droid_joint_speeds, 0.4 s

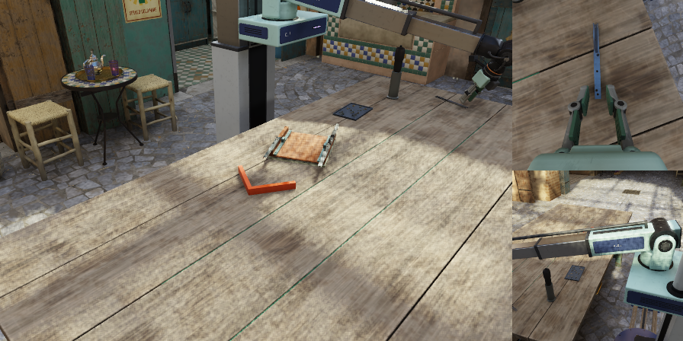R joints -12 79 227 227 15 -105 32, 820 225 42, -47 17 -87, 33 94 0, 29. Torso joints 680. Base. Camera 1290 -1474 610, -60 63 -50, 73 68 0

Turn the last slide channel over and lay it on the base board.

[0.00, -0.04, 0.003, 0.003, 0.00, 0.04, -0.01, 0.70, 0.000, 0.000, 0.000, 0.000]
